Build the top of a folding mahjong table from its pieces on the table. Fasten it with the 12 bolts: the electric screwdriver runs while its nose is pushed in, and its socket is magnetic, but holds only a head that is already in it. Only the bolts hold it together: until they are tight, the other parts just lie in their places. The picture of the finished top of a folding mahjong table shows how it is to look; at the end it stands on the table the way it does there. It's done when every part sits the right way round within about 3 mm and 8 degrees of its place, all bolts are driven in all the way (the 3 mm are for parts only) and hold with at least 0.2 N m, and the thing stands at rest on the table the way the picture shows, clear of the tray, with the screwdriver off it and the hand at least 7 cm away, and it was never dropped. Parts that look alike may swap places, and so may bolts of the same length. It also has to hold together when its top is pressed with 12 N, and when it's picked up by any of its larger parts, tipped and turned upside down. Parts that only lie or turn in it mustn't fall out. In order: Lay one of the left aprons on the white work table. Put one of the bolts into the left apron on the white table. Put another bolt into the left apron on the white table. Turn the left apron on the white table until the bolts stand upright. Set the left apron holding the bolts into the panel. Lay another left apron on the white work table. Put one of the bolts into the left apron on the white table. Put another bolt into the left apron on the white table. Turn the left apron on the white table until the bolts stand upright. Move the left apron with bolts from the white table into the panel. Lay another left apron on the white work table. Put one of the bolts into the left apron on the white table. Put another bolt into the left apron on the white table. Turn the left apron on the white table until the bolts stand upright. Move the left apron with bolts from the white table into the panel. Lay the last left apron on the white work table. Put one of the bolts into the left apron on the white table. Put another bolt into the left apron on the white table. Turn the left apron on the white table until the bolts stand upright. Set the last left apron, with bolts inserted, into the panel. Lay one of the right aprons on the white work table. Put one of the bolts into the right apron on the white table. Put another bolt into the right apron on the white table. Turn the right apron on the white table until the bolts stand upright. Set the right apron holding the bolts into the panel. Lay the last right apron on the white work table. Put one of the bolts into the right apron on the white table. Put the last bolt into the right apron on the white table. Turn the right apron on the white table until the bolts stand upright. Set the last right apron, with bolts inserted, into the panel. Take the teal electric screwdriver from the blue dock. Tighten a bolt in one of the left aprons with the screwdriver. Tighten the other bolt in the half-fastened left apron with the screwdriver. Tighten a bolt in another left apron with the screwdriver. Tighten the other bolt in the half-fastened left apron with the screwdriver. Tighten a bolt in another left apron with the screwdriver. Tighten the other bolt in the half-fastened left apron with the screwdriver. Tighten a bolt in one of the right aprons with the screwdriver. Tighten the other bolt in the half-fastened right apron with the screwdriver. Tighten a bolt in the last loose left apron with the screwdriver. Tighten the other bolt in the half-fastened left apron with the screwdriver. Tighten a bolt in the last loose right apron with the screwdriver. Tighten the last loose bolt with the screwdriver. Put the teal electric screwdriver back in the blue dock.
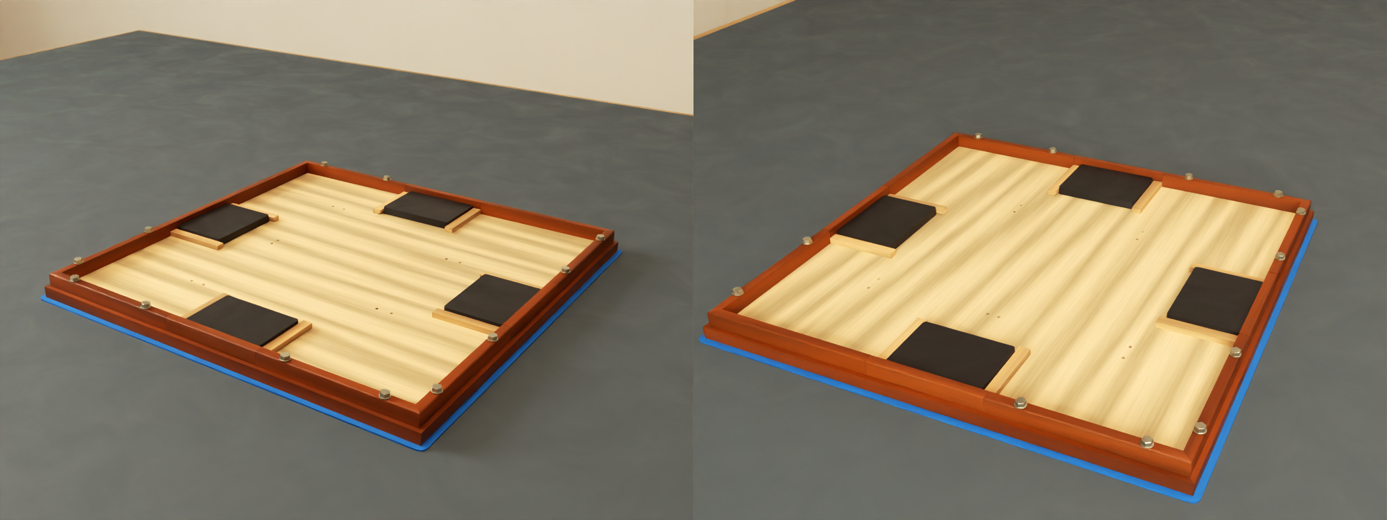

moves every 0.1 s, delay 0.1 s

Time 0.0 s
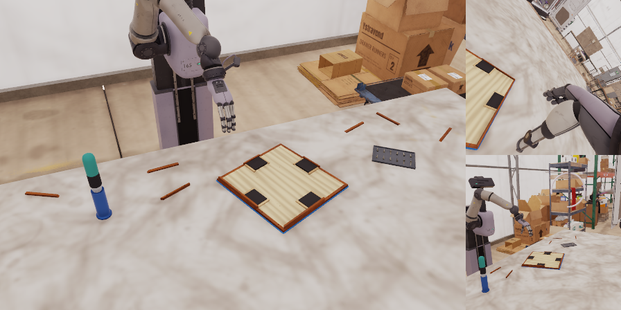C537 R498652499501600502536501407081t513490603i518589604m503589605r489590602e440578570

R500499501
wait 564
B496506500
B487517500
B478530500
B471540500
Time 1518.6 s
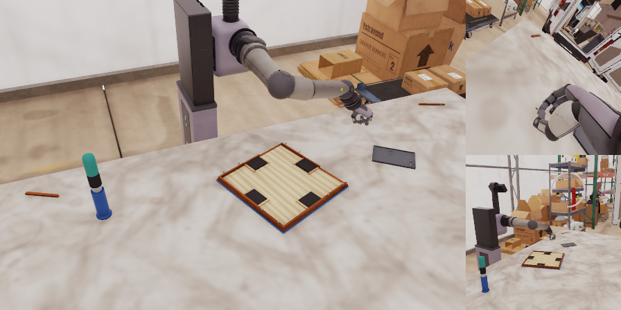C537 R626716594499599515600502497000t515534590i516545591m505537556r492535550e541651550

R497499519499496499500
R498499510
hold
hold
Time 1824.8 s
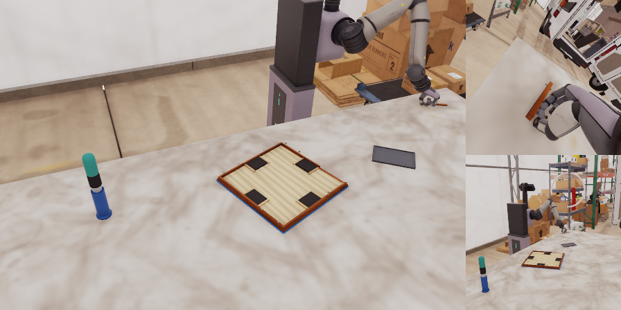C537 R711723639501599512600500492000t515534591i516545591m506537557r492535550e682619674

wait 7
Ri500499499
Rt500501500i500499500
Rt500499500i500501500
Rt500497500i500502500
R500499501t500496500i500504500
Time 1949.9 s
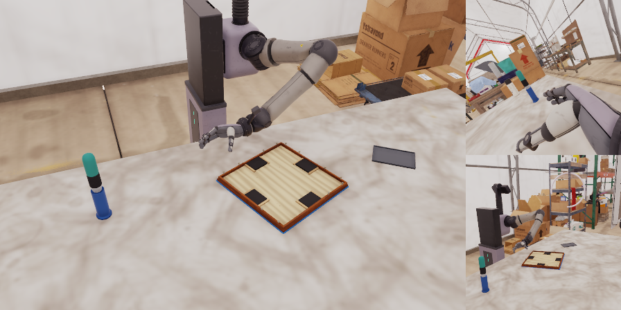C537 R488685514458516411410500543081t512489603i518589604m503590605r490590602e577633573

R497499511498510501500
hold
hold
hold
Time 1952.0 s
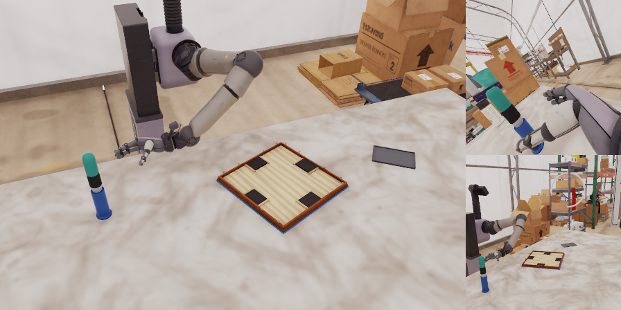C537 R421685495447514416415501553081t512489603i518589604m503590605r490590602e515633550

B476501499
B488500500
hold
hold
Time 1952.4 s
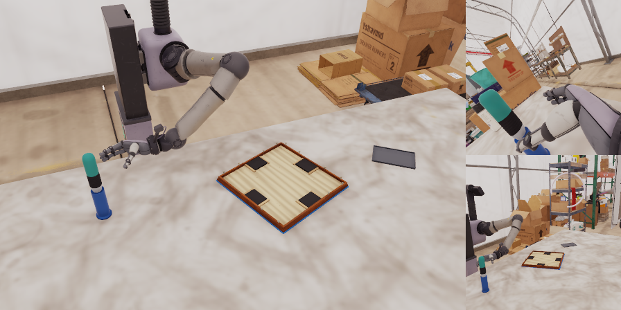C537 R413685492447514416415501553081t512489603i518589604m503590605r490590602e504633546

hold
hold
hold
hold
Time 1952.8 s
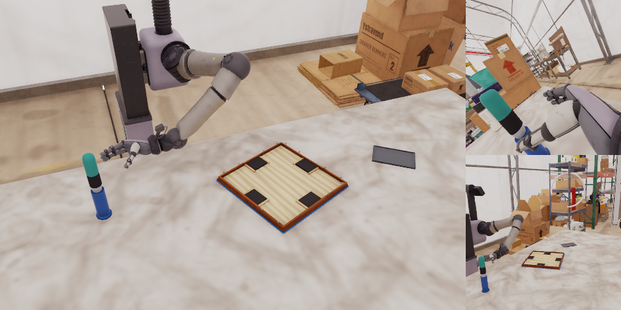C537 R414685492447514416415501553081t512489603i518589604m503590605r490590602e504633546

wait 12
R499499499
R497499495
R493499487
R488498479
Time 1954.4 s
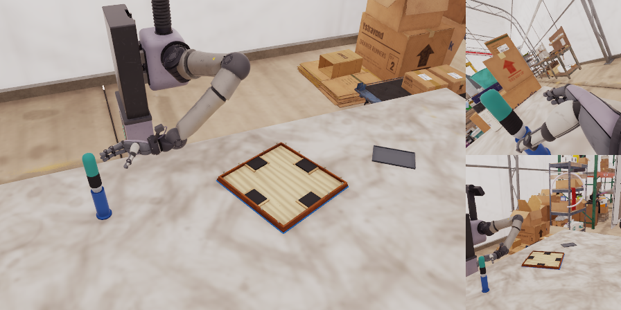C537 R413685492447513416415501553081t512489603i518589604m503590605r490590602e504633545

R484498473
R483498469
R482498467
R482498467
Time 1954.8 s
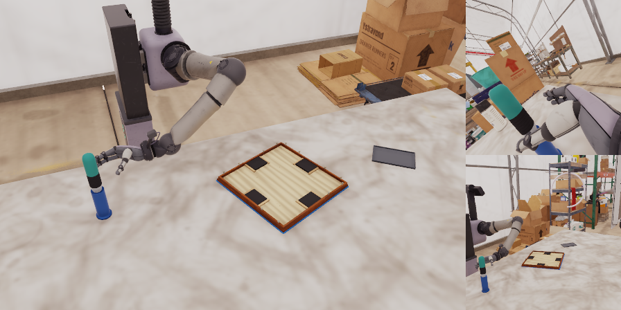C537 R408684481447513416415501553081t512489603i518589604m503590605r490590602e499637539

R484498470
R486499475
R488499480
R489499484
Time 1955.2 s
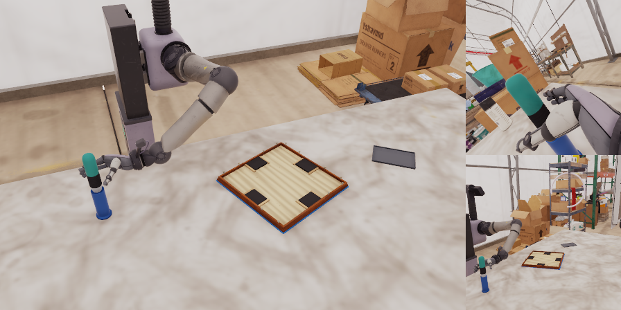C537 R403684471447514416415501553081t512489603i518589604m503590605r490590602e494640535

R491499485
R491499486
R492499488
R493499490
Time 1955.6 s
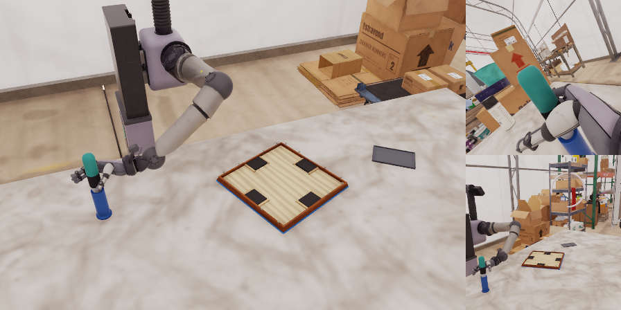C537 R399684465447514416415501553081t512489603i518589604m503590605r490590602e490644531

R495499493
R497499495
hold
R499499499
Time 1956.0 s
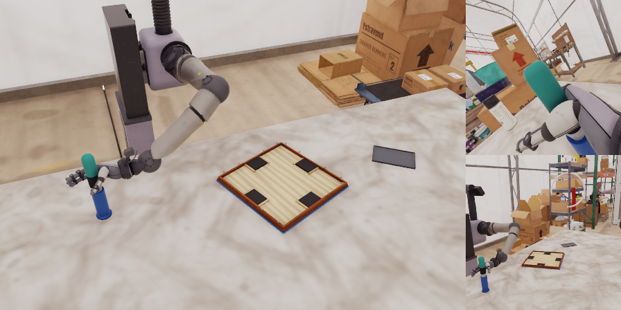C537 R397684462448514416415501553081t512489603i518589604m503590605r490590602e488645530

hold
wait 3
Rt501501500i500498501
Rt504510503i500478502m500490501r500497501
Rt511533502i500451488m500465493r500475500
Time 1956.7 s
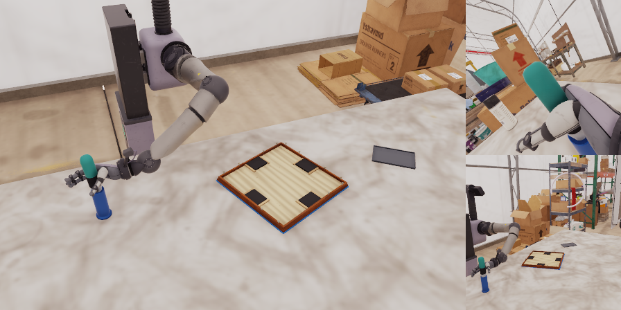C537 R397684462448514416415501553081t513490603i517587605m503589605r490590602e488645530

Rt512553492i500448463m501448470r501445479
Rt510549485i500471451m501457453r502447456
Rt506532484i500495465r501470452
Rt505518486i500504483m500496477r501495468
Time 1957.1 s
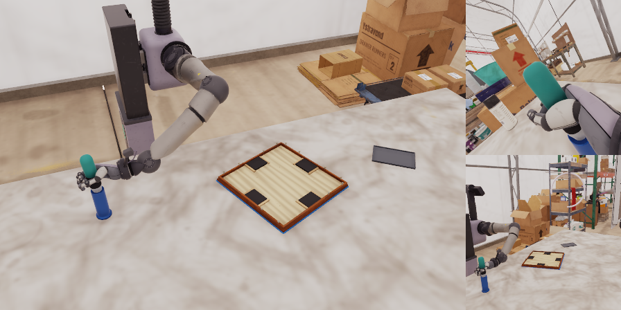C537 R397684461448513416415501553000t526541597i517532570m504535573r491532573e487645530

Rt503514487i500504483m500500481r500502478
Rm500501480r500503478
R502499504t499509492i500505483m500502479r500505477
R502497504t499509493i500507482m500503479r500506476
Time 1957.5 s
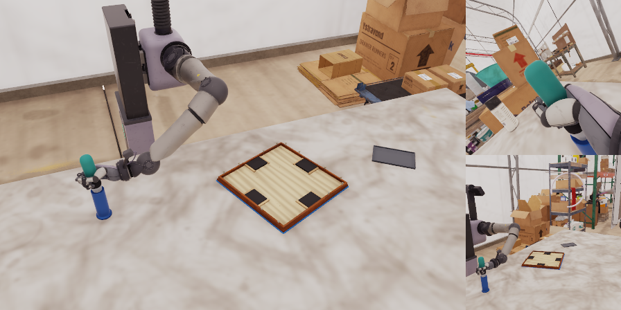C537 R397684461447511416415500553000t530549588i517532568m504533570r491529567e487646530

R502493504t500508494i501508481m500504478r500508476
R503486504t500509494i501508481m500505477r500509475
R503479504503500496500i501508481m500506476r500509475
R503470506t499510494
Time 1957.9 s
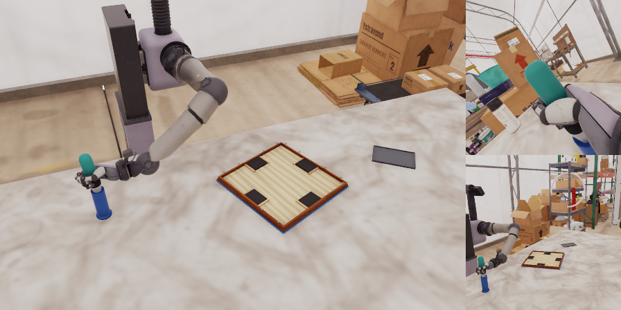C537 R396682460448509415415500553000t529550586i517530567m504532568r492527565e488645530

R502464507i500508480m501506476
R503457507t499510494m501506475r500510475
R503453506t499511494i500507480
R503451506t499512493m500505476r500510475
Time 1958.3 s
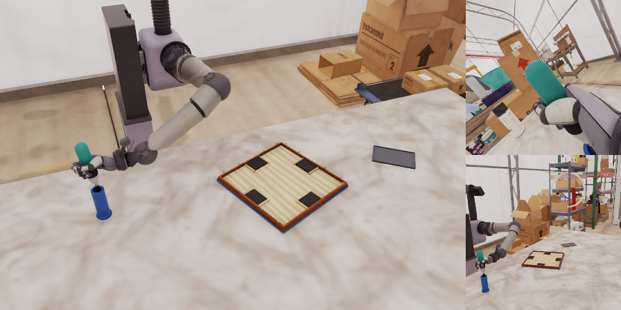C537 R396670460448509415415500552000t528550586i516530567m505531568r492527565e491640532

R503452506t500513493i501507479m500507475r499510474
R504458506
R504464506t500513493m500508475r500508475
R502474504r500509476
